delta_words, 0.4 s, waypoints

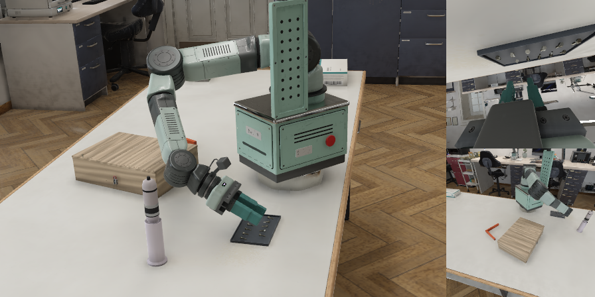R 48 710 1340, 83 47 -28, 32 0 95, 28. Camera 772, -2 37 93, 100 5 0

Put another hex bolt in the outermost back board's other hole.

R down 20 away 1 tipaway 0
